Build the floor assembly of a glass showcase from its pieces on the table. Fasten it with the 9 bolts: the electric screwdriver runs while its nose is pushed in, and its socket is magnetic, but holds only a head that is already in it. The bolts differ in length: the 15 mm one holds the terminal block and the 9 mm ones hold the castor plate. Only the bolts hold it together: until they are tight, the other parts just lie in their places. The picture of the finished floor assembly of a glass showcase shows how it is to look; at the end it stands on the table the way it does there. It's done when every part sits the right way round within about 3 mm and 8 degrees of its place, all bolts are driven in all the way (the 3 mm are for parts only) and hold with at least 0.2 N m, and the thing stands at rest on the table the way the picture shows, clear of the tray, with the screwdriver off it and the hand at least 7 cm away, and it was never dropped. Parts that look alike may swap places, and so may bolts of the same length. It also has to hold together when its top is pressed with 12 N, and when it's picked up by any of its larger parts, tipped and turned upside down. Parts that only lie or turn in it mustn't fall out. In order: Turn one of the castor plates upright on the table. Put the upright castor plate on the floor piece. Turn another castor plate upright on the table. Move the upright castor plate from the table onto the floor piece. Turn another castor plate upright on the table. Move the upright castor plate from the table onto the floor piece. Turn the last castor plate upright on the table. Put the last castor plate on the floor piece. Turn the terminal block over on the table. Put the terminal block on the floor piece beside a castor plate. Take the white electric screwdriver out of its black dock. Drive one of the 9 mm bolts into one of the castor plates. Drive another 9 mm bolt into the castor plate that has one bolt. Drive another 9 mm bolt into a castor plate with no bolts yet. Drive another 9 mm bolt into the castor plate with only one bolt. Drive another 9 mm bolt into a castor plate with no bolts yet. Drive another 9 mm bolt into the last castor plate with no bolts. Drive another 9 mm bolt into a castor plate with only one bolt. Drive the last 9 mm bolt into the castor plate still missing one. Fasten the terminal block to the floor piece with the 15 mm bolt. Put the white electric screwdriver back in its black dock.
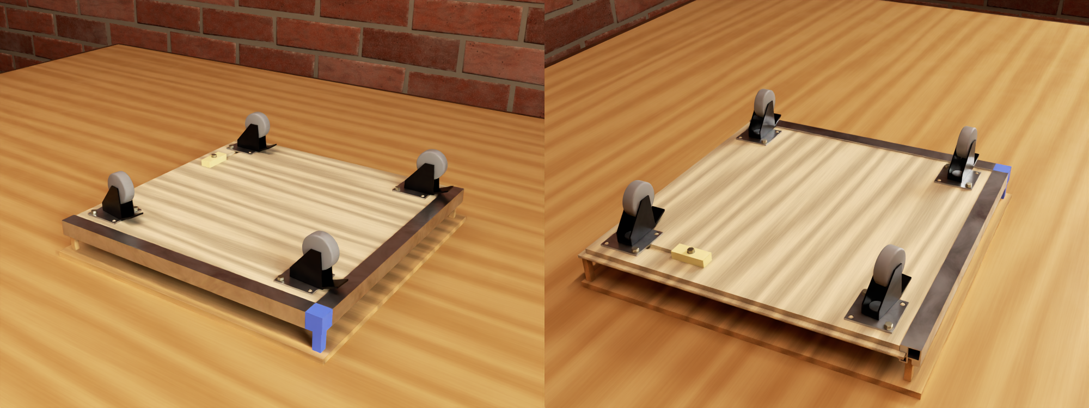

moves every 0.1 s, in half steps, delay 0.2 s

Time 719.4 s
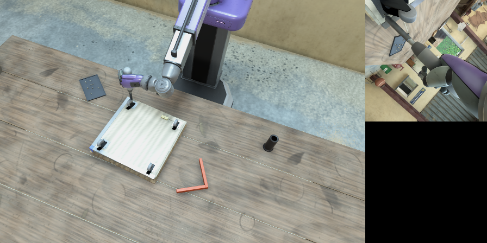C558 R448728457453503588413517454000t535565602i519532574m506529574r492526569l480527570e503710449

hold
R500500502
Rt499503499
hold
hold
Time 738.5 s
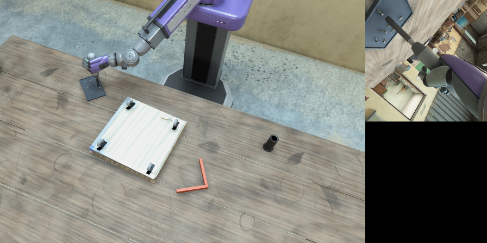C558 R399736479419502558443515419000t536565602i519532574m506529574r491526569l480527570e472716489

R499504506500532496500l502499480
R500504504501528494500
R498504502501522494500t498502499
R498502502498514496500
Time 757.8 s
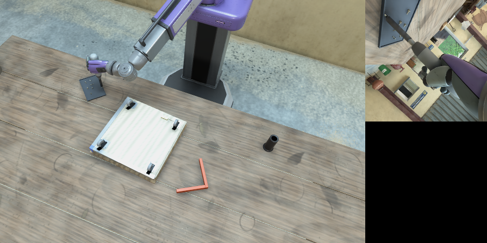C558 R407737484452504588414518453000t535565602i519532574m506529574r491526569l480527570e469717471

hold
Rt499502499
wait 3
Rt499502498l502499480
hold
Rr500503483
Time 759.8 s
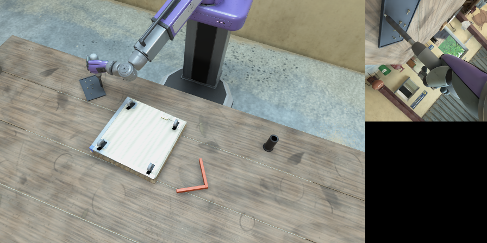C558 R407737484452504588414518453000t536565602i519532574m506529574r492526569l481527570e469717471

Rt498502498
Rl502499480
hold
Rt499502499
hold
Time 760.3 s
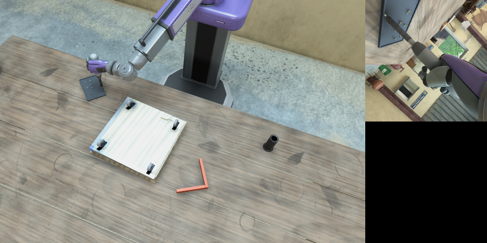C558 R407737484452504588414518453000t535565601i519532574m506529574r492526569l480527570e469717471

hold
hold
Rr499502483
hold
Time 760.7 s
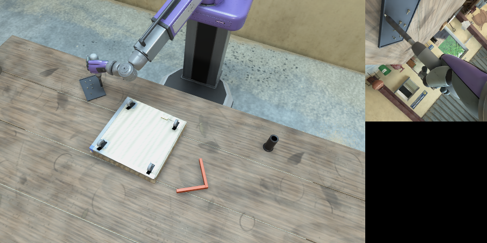C558 R407737484452504588414518453000t535565602i519532574m506529574r492526569l480527570e469717471

hold
hold
hold
hold
Rl503500480
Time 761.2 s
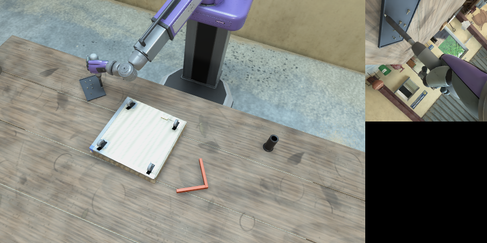C558 R407737484452504588414518453000t535565602i519532574m506529574r491526569l480527570e469717471

R498498502
R498496502
R498492500
R498488500
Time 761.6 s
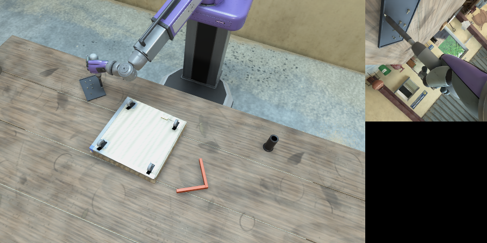C558 R407737484452504588414518453000t535565602i519532574m506529574r491526569l480527570e469717471

R500488502
R502490502
hold
Rl502499480
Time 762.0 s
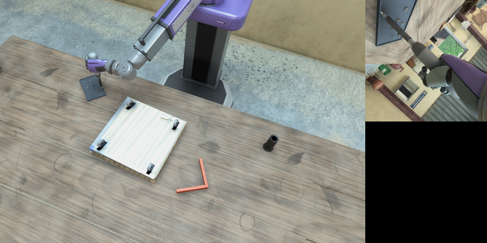C558 R407735484452504588414518453000t535565602i519532574m506529574r491526569l480527570e469715471

Rr500503483
hold
hold
hold
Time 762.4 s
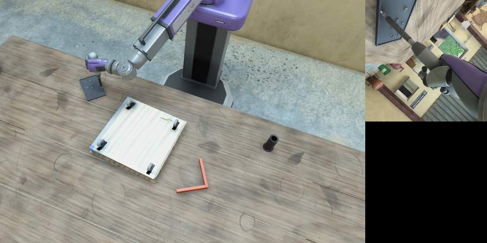C558 R407735484452504588414518453000t535565602i519532574m506529574r492526569l480527570e469715471

Rt499503499
hold
hold
Rl503500480
hold
hold
hold
hold
hold
Rl502499480
hold
hold
Rr499502483
hold
hold
hold
hold
hold
hold
Rt498502498
hold
hold
Rt499502499l503500480
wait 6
Rl502499480
Rr500503483
R500498502
R500502502
R500506502
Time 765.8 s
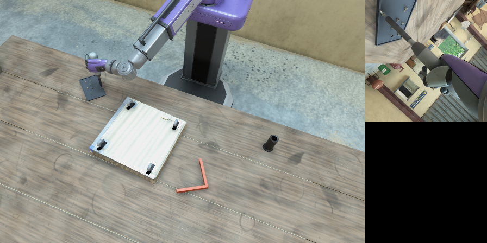C558 R407735484452504588414518453000t535565601i519532574m506529574r492526569l480527570e469715471

R500506502
R500504500
R502502500
hold
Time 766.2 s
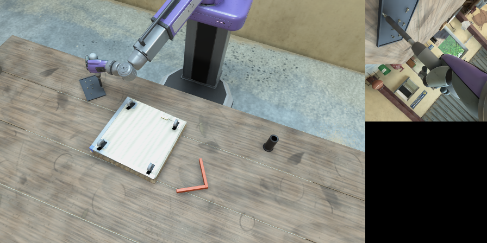C558 R406737484452503588414518453000t535565601i519532574m506529574r492526569l480527570e468717471

Rl503500480
R500498502
hold
hold
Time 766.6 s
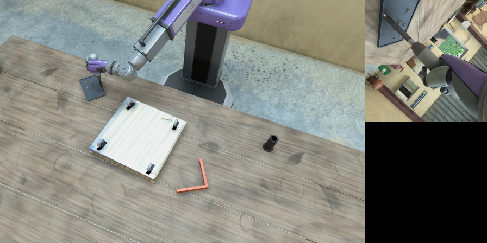C558 R407737484452504588414518453000t535565601i519532574m506529574r492526569l481527570e469717471

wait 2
Rl502499480
hold
Rr499502483
hold
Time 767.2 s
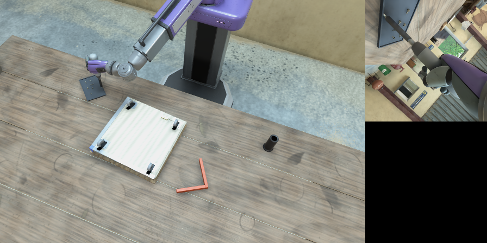C558 R407737484452504588414518453000t535565601i519532574m506529574r492526569l480527570e469717471

hold
hold
hold
hold
hold
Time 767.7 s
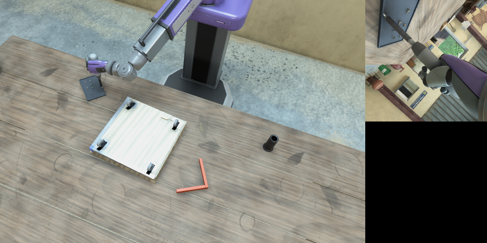C558 R407737484452504588414518453000t535565601i519532574m506529574r491526569l480527570e469717471

hold
hold
hold
Rl503500480
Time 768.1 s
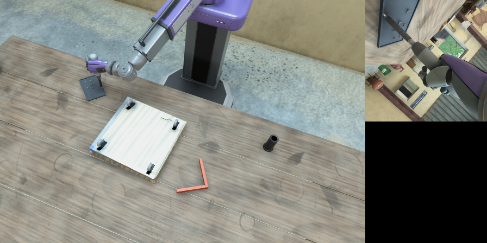C558 R407737484452504588414518453000t535565601i519532574m506529574r491526569l480527570e469717471

hold
hold
hold
hold
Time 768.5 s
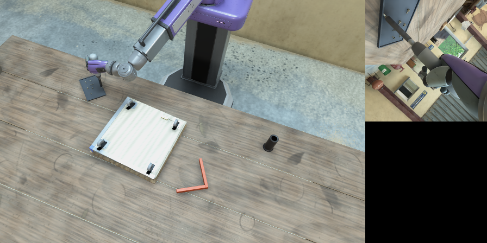C558 R407737484452504588414518453000t535565601i519532574m506529574r491526569l480527570e469717471

hold
hold
Rr500503483l502499480
hold
hold
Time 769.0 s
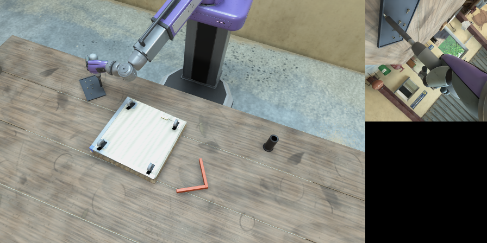C558 R407737484452504588414518453000t535565601i519532574m506529574r492526569l480527570e469717471

hold
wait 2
Rt499503499
hold
Rl503500480
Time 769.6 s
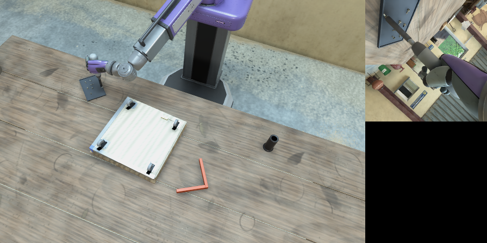C558 R407737484452504588414518453000t535565601i519532574m506529574r492526569l480527570e469717471

hold
hold
hold
R502492500
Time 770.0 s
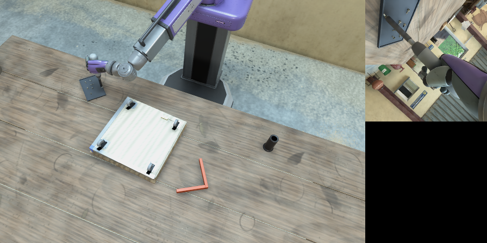C558 R407737484452504588414518453000t535565602i519532574m506529574r492526569l481527570e469717471

R502488500
R502488502l502499480
R500492504496500500500t499502498
hold
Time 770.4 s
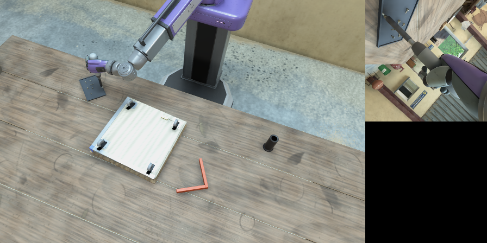C558 R407736484452504588414518453000t535565602i519532574m506529574r492526569l481527570e469715471

R500496502r499502483
Rt499502499
hold
hold
hold
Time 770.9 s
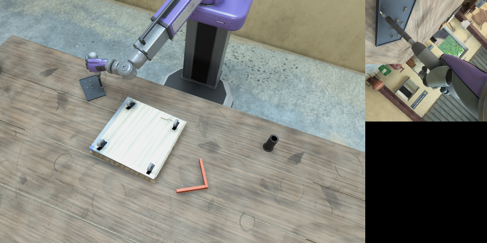C558 R407735484452505588414517452000t535565601i519532574m506529574r492526569l480527570e469715471

hold
hold
hold
hold
hold
Rl503500480
hold
hold
hold
hold
hold
Rl502499480
hold
hold
hold
hold
Rr500503483
hold
hold
Rl503500480
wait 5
Rl502499480
Rt498502499
hold
hold
hold
hold
R504498502500510498500
R508498503500520498500t499502499r499502483
R508498501500518498500
hold
hold
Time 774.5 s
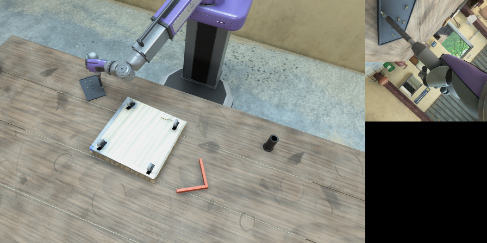C558 R408735484461504592410519461000t535565601i519532574m506529574r492526569l480527570e467715468

hold
hold
hold
Rl503500480
hold
hold
hold
hold
hold
Rl502499480
hold
hold
hold
hold
hold
hold
Rr500503483
hold
Rl503500480
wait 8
Rl502499481
hold
hold
hold
hold
Rr499502483
hold
R500498502
R500502502
R500506502
R500506502
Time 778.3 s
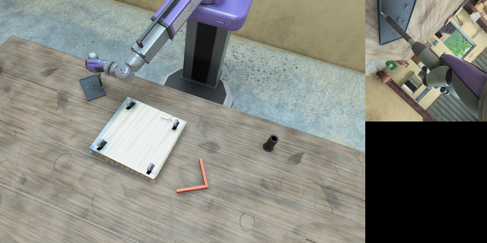C558 R408736484462504592409519462000t535565601i519532574m506529574r491526569l480527570e467715467

R500504502
hold
Rl503500480
R500498500
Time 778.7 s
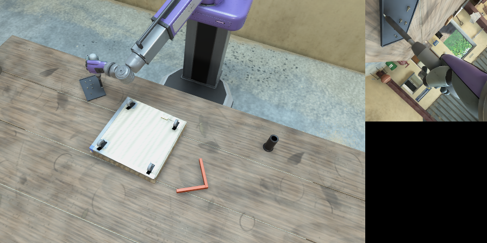C558 R408737485462504592409519462000t535565601i519532574m506529574r491526569l480527570e466717467

hold
hold
hold
R500498502
Rl502499480
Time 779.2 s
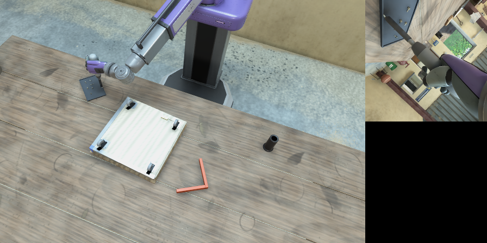C558 R408737484462504592409519462000t535565601i519532574m506529574r492526569l480527570e466717467

hold
R500498502
R500500504
hold
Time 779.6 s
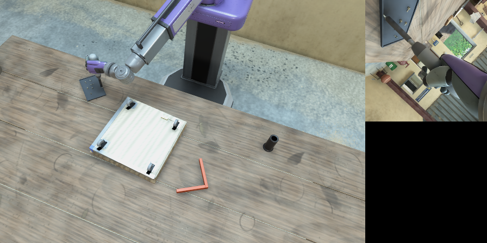C558 R408737484462504592409519462000t535565601i519532574m506529574r491526569l480527570e466717467

R502500502r500503483
hold
hold
hold
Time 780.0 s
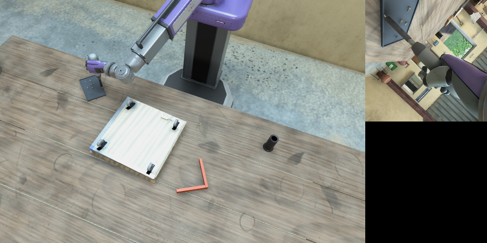C558 R408737485462505592410519462000t535565601i519532574m506529574r492526569l480527570e466717467

hold
hold
Rl503500480
hold
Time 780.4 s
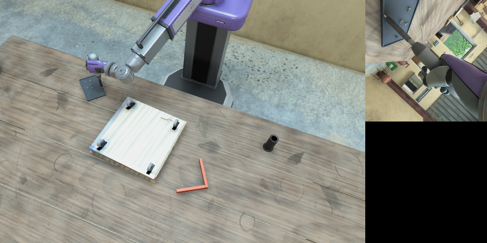C558 R408737485462505592410519462000t535565601i519532574m506529574r492526569l480527570e466717467

hold
hold
hold
hold
hold
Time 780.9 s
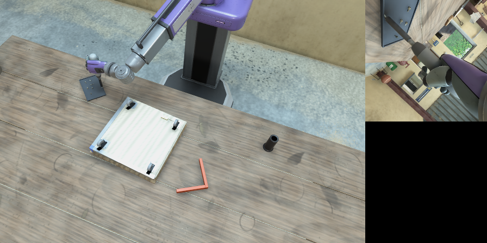C558 R408737485462505592410519462000t535565601i519532574m506529574r492526569l480527570e466717467

hold
Rt500503499
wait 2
Rl502499481
hold
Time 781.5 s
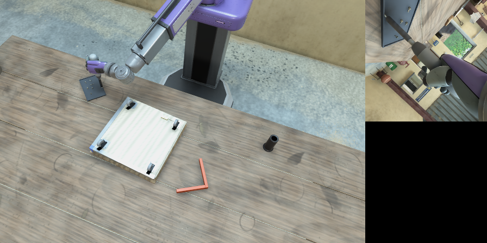C558 R408737485462504592409519462000t536566602i519532574m506529574r492526569l480527570e466717467

Rt498503498
hold
hold
hold
Rt499502499
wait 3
Rr499502483
Rl503500480
hold
Rt498502499
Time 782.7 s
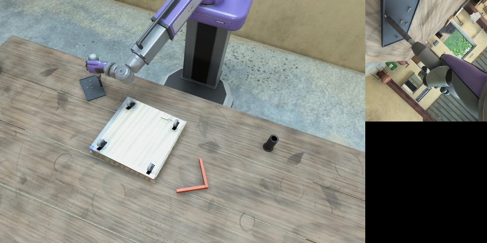C558 R408737485462504592409519462000t536566602i519532574m506529574r492526569l480527570e466717467

hold
hold
Rl502500480
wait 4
R500496500
hold
R500494500
R500490502
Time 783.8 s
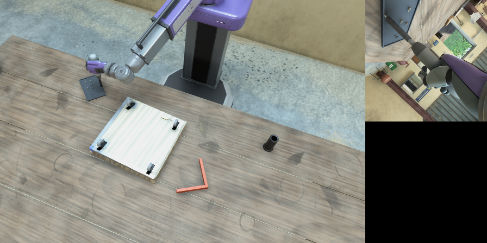C558 R408737485462504592409519462000t535565602i519532574m506529574r491526569l480527570e466717467

R500488502
R500488502
R500490502
hold
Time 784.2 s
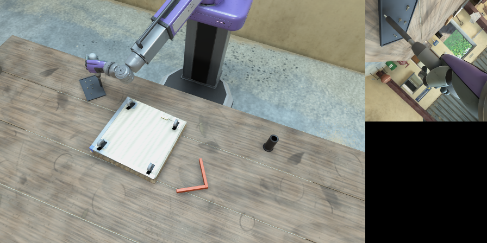C558 R408736485462504592409519462000t535565602i519532574m506529574r491526569l480527570e466715467

R502496502r500503483
hold
hold
Rt499502498
hold
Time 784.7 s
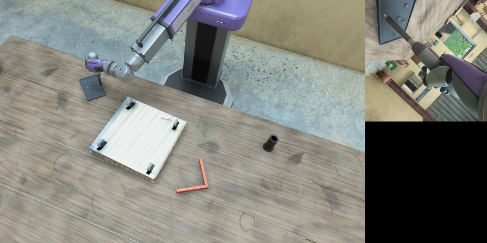C558 R408735485462504592409519462000t535566601i519532574m506529574r492526569l480527570e466715467

hold
Rl502499480
hold
Rt499501500
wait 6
Rl503500480
hold
hold
Rr499502483
hold
Rt499502499
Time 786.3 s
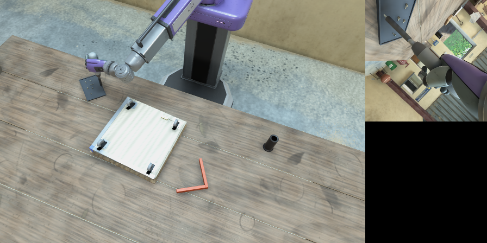C558 R408735485462504592409519462000t535565602i519532574m506529574r492526569l481527570e466715467

hold
Rl502499480
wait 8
Rl503500480
hold
hold
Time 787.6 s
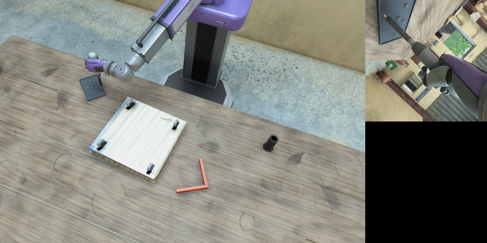C558 R408735485462504592409519462000t535565602i519532574m506529574r491526569l480527570e466715467

R502490502
R504482500
R517468491498496500500
R534456481496492500500r500503483
R557450471496488502500
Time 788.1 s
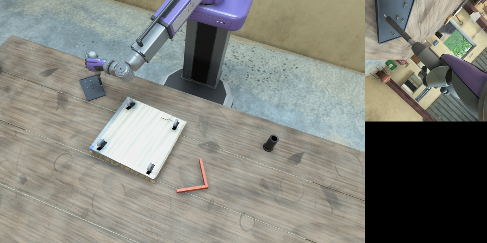C558 R409733484462504592410519462000t535565602i519532574m506529574r491526569l480527570e468712467

R573450464496484502500l502499480
R580456461498482502500
R578460460498482502500
R576468456498482500500
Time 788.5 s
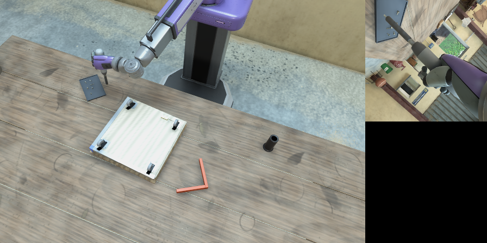C558 R421723477452506588414517452000t535565602i519532574m506529574r492526569l480527570e484703467

R578474450498480500500
R580478451498480500500
R584478453498480500500t499503499
R582480453498480500500
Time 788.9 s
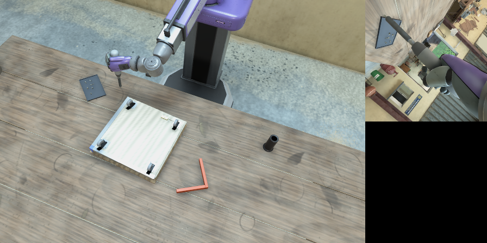C558 R437717466440506579422516439000t535565602i519532574m506529574r492526569l480527570e501698465

R583482449498480500500
R583484445500478500500
R585488445500478498500l503500480
R587492445500480498500
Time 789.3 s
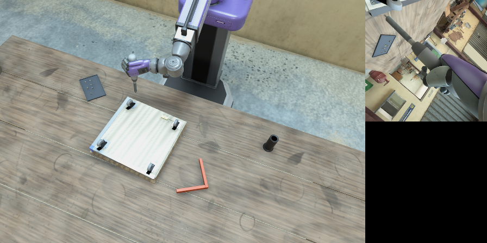C558 R455713455428506569432515428000t536565602i519532574m506529574r492526569l480527570e518695464

R587498445500480498500
R583502445500480498500
R581504447502480498500
R581510447502482500500r499502483
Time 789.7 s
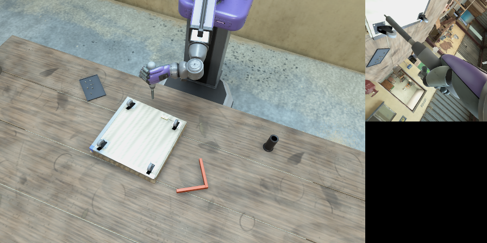C558 R473712442418506557445516418000t536565602i519532574m506529574r492526569l481527570e534695460

R575516448502484500500l502499481
R556528459502488498500t498502498
R532538477502492498500
R513544487
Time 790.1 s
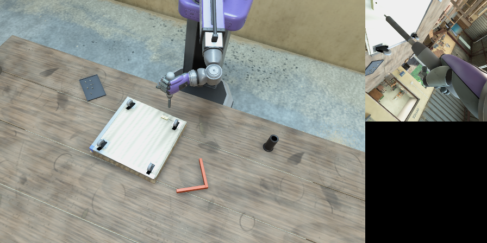C558 R490715430411504546456518412000t536565602i519532574m506529574r492526569l480527570e546698455

R505544492
R501534494
R500522498
R498510500t499502500
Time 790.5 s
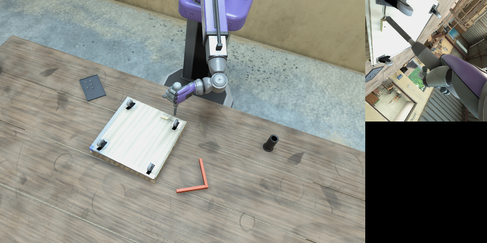C558 R493724427410503544458519411000t535566601i519532574m506529574r492526569l480527570e548706453

hold
hold
hold
hold
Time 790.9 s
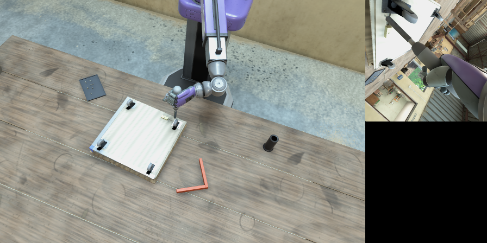C558 R493727426410504544458519411000t535565602i519532574m506529574r492526569l480527570e548708453

hold
hold
hold
hold
Rt499503498
hold
hold
hold
Rl503500480
hold
hold
hold
Rr500503484
hold
hold
Rl502499481
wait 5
Rt498502498
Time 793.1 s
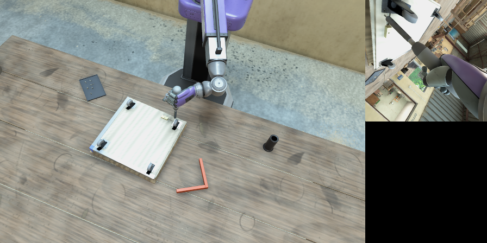C558 R493727426410504544458519411000t535566601i519532574m506529574r492526569l480527570e548707453

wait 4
Rr499502483
Rt499502500
hold
Rl503500480
Rt499502499
hold
R500498500
R502500494
R504502494l502500481
R502502496
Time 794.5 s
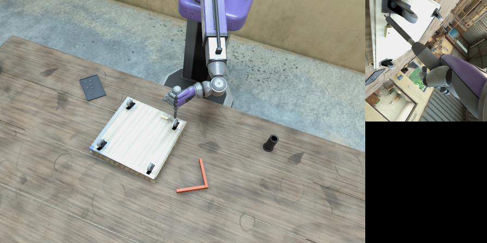C558 R493727426410504544458519411000t535565602i519532574m506529574r492526569l481527570e548708452

hold
R498500502
hold
R500498502t499502498
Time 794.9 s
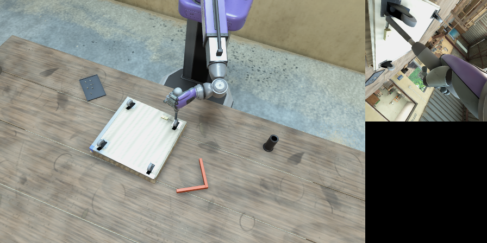C558 R494728425410504544458519411000t535565602i519532574m506529574r492526569l480527570e549708451

R500496504
hold
R498498504
R498500502
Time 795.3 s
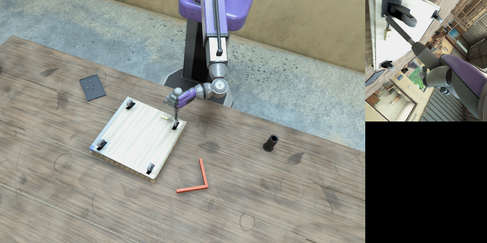C558 R494728425410504544458519411000t535566601i519532574m506529574r492526569l480527570e549708451

R500498502
R502498502t499502500
hold
R498498502
